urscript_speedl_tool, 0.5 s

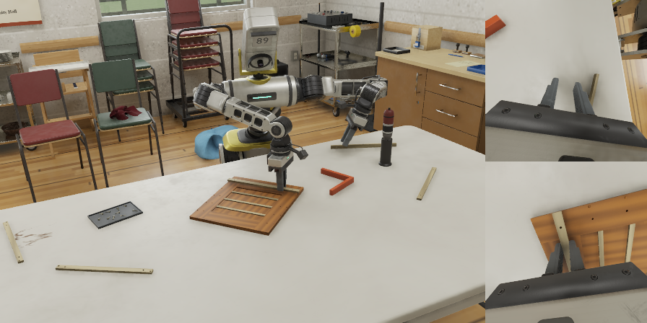R 95 707 1427, 0 100 0, -44 0 -90, 13. L 366 675 1729, -42 91 1, 3 0 100, 30. Base. Camera 734, -2 39 92, 100 5 0

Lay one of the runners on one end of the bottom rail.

speedl(in_tool([0.000, 0.000, 0.007, 0.01, 0.02, -0.02]), a=5) # right
rq_move(255) # right
speedl(in_tool([0.000, 0.000, 0.000, 0.00, 0.00, 0.00]), a=5) # left
rq_move(186) # left
set_base([0.000, 0.000, 0.000])
